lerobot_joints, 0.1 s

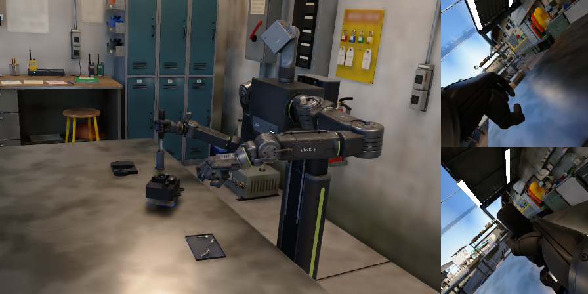R joints -18 17 43 110 107 -36 11, 431 -443 227, 76 64 6, 63 -76 16, 0, tips 31 54 86, 16 29 61, 5 27 61, -7 24 58, -18 23 58. L joints 63 87 -69 107 92 -23 -5, 542 370 258, 39 -16 -91, -84 34 -42, 9, tips 15 -24 90, 15 -55 92, 5 -37 62, -8 -34 55, -18 -33 50. Torso joints 713. Base. Camera 1020 1390 699, -43 -86 -28, -90 43 6
{"right_j1.pos": -18.2, "right_j2.pos": 16.7, "right_j3.pos": 43.3, "right_j4.pos": 110.4, "right_j5.pos": 106.6, "right_j6.pos": -35.5, "right_j7.pos": 10.8, "right_grip.pos": 0, "right_thumb_x.pos": 30.7, "right_thumb_y.pos": 54.2, "right_thumb_z.pos": 85.7, "right_index_x.pos": 16.3, "right_index_y.pos": 28.8, "right_index_z.pos": 61.1, "right_middle_x.pos": 4.7, "right_middle_y.pos": 27.4, "right_middle_z.pos": 61.0, "right_ring_x.pos": -7.0, "right_ring_y.pos": 23.6, "right_ring_z.pos": 58.3, "right_little_x.pos": -17.7, "right_little_y.pos": 22.9, "right_little_z.pos": 57.5, "left_j1.pos": 63.3, "left_j2.pos": 87.1, "left_j3.pos": -68.7, "left_j4.pos": 107.3, "left_j5.pos": 91.5, "left_j6.pos": -23.4, "left_j7.pos": -5.0, "left_grip.pos": 11, "left_thumb_x.pos": 14.5, "left_thumb_y.pos": -24.1, "left_thumb_z.pos": 90.3, "left_index_x.pos": 14.6, "left_index_y.pos": -54.6, "left_index_z.pos": 91.7, "left_middle_x.pos": 5.4, "left_middle_y.pos": -36.9, "left_middle_z.pos": 61.9, "left_ring_x.pos": -8.1, "left_ring_y.pos": -34.1, "left_ring_z.pos": 55.4, "left_little_x.pos": -17.9, "left_little_y.pos": -32.8, "left_little_z.pos": 49.8, "t1.pos": 712.9, "forward.pos": 0.0, "left.pos": 0.0, "turn_left.pos": 0.0}

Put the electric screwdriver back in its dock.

{"right_j1.pos": -16.0, "right_j2.pos": 13.2, "right_j3.pos": 43.4, "right_j4.pos": 105.1, "right_j5.pos": 109.6, "right_j6.pos": -39.7, "right_j7.pos": 2.4, "right_grip.pos": 0, "right_thumb_x.pos": 28.2, "right_thumb_y.pos": 62.9, "right_thumb_z.pos": 80.1, "right_index_x.pos": 18.1, "right_index_y.pos": 37.8, "right_index_z.pos": 42.4, "right_middle_x.pos": 4.4, "right_middle_y.pos": 38.4, "right_middle_z.pos": 46.1, "right_ring_x.pos": -8.9, "right_ring_y.pos": 36.6, "right_ring_z.pos": 42.0, "right_little_x.pos": -18.7, "right_little_y.pos": 34.9, "right_little_z.pos": 37.5, "left_j1.pos": 63.3, "left_j2.pos": 87.1, "left_j3.pos": -68.7, "left_j4.pos": 107.3, "left_j5.pos": 91.6, "left_j6.pos": -23.4, "left_j7.pos": -5.2, "left_grip.pos": 11, "left_thumb_x.pos": 14.6, "left_thumb_y.pos": -24.7, "left_thumb_z.pos": 91.1, "left_index_x.pos": 14.7, "left_index_y.pos": -54.2, "left_index_z.pos": 91.6, "left_middle_x.pos": 5.4, "left_middle_y.pos": -37.0, "left_middle_z.pos": 62.1, "left_ring_x.pos": -8.1, "left_ring_y.pos": -34.1, "left_ring_z.pos": 55.5, "left_little_x.pos": -17.6, "left_little_y.pos": -32.8, "left_little_z.pos": 49.2, "t1.pos": 713.1, "forward.pos": 0.0, "left.pos": 0.0, "turn_left.pos": 0.0}
